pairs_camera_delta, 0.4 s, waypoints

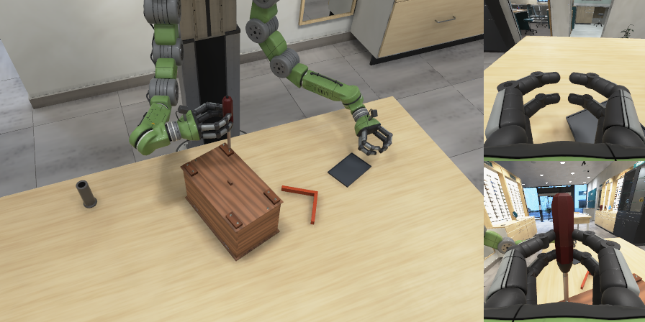R -48 -137 1258, 95 -29 14, 31 74 -59, 18, tips 19 -18 145, 18 16 145, -18 17 145, -18 -17 145. L 510 -33 1513, 33 86 -39, -94 26 -22, 12, tips 18 14 131, 18 -14 130, -18 -14 130, -18 14 130. Base. Camera 1988, 0 -65 -76

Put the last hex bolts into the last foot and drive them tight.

R: position x=+0 y=+4 z=+5 grip=-15 thumb thumb_x=+0 thumb_y=+22 thumb_z=-11 index index_x=-1 index_y=-33 index_z=-18 middle middle_x=-1 middle_y=-33 middle_z=-18 ring ring_x=-1 ring_y=+33 ring_z=-18 | L: position x=+0 y=+0 z=+0 index index_x=+0 index_y=+0 index_z=+0 middle middle_x=+0 middle_y=+0 middle_z=+0 ring ring_x=+0 ring_y=+0 ring_z=+0 | base forward=+0 left=+0 turn_left=+0.0
